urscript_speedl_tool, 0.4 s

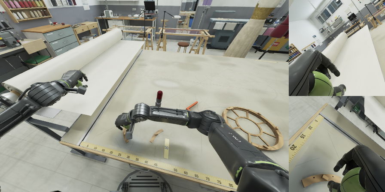R -117 542 260, 0 100 0, -96 0 29, 11, tips 15 28 124, 16 66 125, 7 43 74, -10 40 66, -22 39 59. L -325 329 430, -3 82 57, 4 57 -82, 10, tips 15 -29 124, 15 -64 125, 7 -44 74, -10 -40 66, -22 -39 59. Base. Head 0 45. Camera 1366, 0 71 70, 100 0 0

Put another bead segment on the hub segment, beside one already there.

speedl(in_tool([0.004, 0.004, 0.006, 0.00, 0.00, 0.00]), a=5) # right
rq_move(225) # right
set_thumb([0.000, 0.000, 0.000]) # right
set_index([0.000, 0.000, 0.000]) # right
set_middle([0.000, 0.000, 0.000]) # right
set_ring([0.000, 0.000, 0.000]) # right
set_little([0.000, 0.000, 0.000]) # right
speedl(in_tool([0.000, 0.000, 0.000, 0.00, 0.00, 0.00]), a=5) # left
rq_move(227) # left
set_thumb([0.000, 0.000, 0.000]) # left
set_index([0.000, 0.000, 0.000]) # left
set_middle([0.000, 0.000, 0.000]) # left
set_ring([0.000, 0.000, 0.000]) # left
set_little([0.000, 0.000, 0.000]) # left
set_base([0.000, 0.000, 0.000])
set_head([0.00, 0.00])
